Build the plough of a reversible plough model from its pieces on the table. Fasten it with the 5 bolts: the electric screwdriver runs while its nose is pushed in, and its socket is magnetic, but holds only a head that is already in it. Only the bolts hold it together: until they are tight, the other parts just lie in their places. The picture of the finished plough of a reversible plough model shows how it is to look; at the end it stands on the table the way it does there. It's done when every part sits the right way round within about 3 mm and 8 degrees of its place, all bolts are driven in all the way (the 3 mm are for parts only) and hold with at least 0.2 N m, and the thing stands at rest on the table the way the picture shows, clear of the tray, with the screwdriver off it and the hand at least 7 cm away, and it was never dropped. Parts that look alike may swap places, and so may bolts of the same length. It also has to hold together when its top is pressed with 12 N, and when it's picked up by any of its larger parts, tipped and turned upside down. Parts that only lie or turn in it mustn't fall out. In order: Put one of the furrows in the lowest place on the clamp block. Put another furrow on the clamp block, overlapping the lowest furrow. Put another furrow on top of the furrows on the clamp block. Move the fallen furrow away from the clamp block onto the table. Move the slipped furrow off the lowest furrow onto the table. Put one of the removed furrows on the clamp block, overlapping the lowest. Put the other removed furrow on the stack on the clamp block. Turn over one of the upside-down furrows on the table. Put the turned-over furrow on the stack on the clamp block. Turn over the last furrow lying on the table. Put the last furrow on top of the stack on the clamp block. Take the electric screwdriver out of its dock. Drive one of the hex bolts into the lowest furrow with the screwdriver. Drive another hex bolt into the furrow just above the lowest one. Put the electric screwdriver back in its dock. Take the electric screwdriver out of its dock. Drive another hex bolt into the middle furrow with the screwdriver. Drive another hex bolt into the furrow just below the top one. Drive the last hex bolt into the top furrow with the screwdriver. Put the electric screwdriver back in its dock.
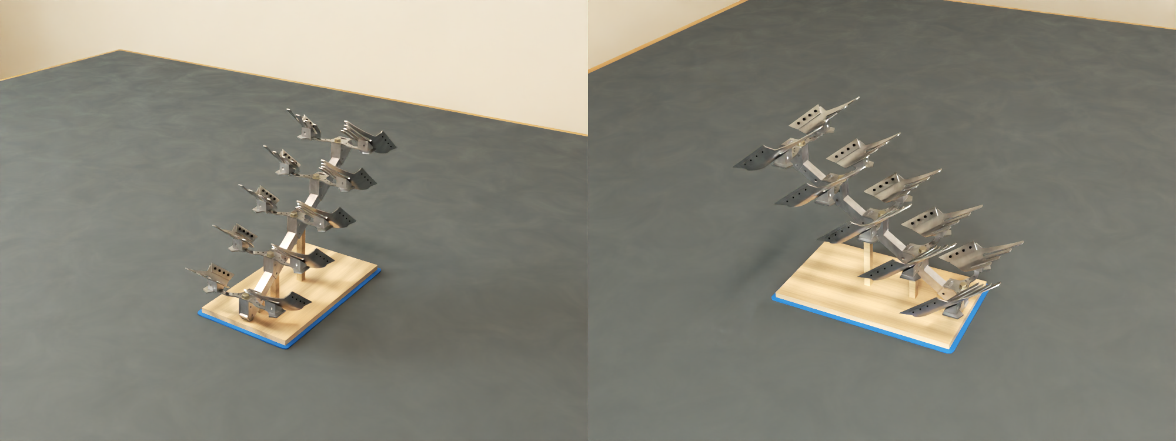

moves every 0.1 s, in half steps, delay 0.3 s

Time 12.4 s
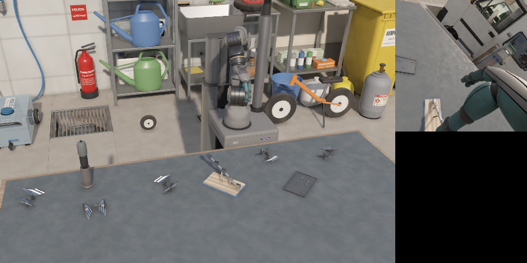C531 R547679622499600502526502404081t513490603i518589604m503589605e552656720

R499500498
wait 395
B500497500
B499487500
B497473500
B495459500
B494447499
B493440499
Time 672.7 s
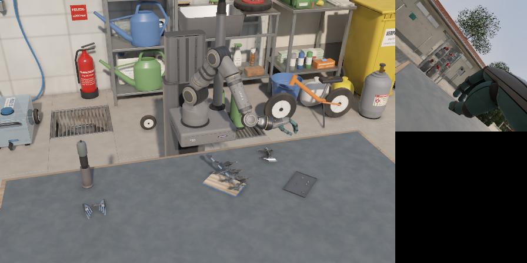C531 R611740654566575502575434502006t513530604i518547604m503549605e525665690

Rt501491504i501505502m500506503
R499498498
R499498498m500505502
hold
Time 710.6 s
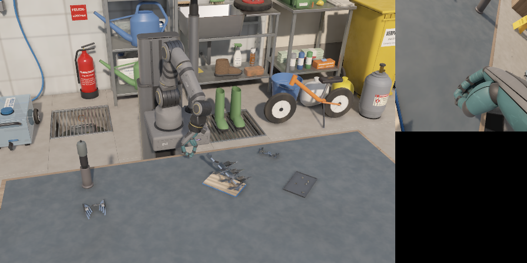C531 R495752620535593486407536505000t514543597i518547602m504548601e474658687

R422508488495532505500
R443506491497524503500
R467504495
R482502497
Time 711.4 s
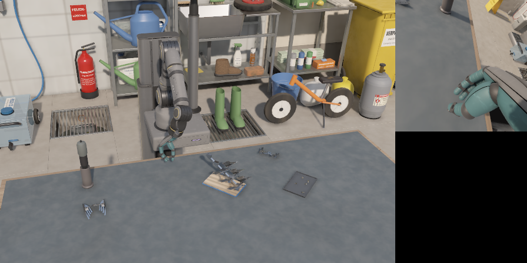C531 R472754616524593472411533533017t513525605i518554605m503554605e471658686

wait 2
B500503500
B499510500
B497519500
B496529500
B495538500
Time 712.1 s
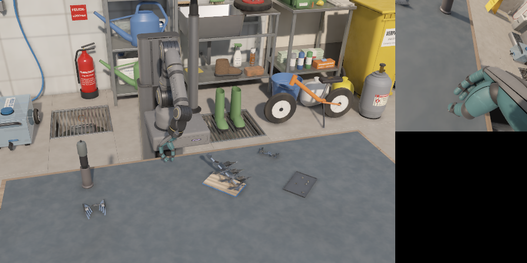C531 R473754616524593472411533533017t513525605i518554605m503554605e471658686

B494546500
B493554500
B493560499
B492565499
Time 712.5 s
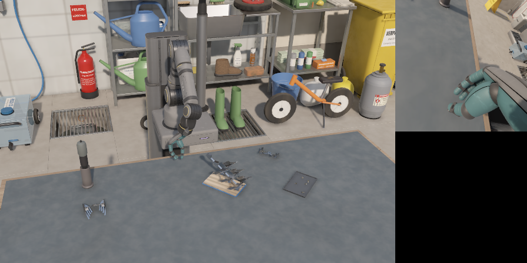C531 R485754621524593472411533533017t513525605i518554605m503554605e481658691

B491569500
B491572500
B491573500
B491573499
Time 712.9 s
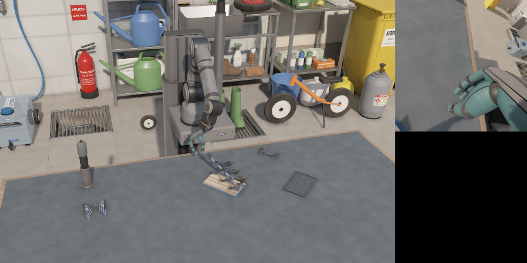C531 R508754631524593472411533533017t513525605i518554605m503554605e503658700

B491571499
B491569500
B492565500
B492560500
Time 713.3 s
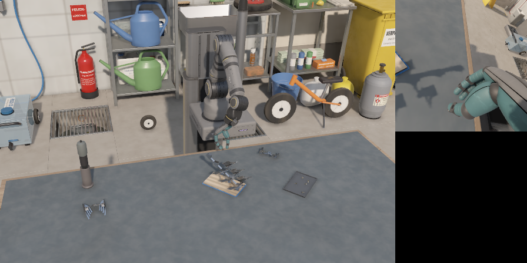C531 R536754643523593472411533533017t513525605i518554605m503554605e531658711

B493554500
B494547500
B495539499
B496530499
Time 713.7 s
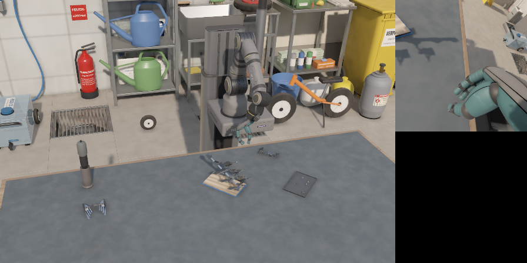C531 R560754653523593472411532533017t513525605i518554605m503554605e556658722

R498500499 B498520500
B499510500
hold
hold
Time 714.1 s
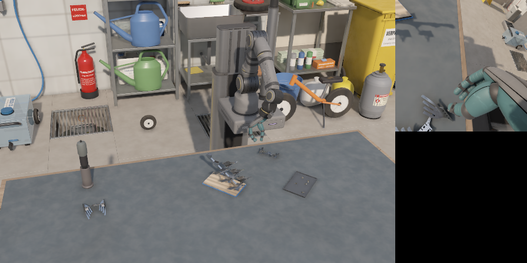C531 R574754659523593471411532533017t513525605i518554605m503554605e572658728

hold
hold
hold
hold
